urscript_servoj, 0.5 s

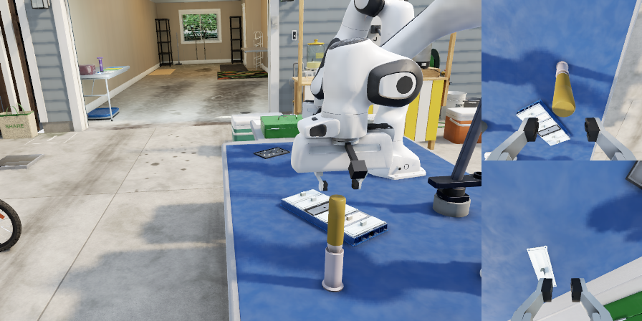R joints -46 0 -17 161 3 19 -119, 229 -696 868, 1 1 -100, 80 -59 1, 22. L joints -13 -18 18 150 7 47 89, 470 328 1012, 1 0 -100, 100 0 1, 56. Camera 710 1047 1322, -5 -94 -33, -100 6 -3
servoj([-0.8082, 0.0043, -0.2967, 2.8013, 0.0487, 0.3340, -2.0854]) # right
rq_move(186) # right
servoj([-0.2237, -0.3161, 0.3057, 2.6209, 0.1284, 0.8253, 1.5460]) # left
rq_move(78) # left

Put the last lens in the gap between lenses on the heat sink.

servoj([-0.9937, 0.1982, -0.2674, 2.7674, 0.2883, 0.1902, -2.6175]) # right
servoj([-0.2235, -0.3161, 0.3057, 2.6203, 0.1286, 0.8268, 1.5459]) # left
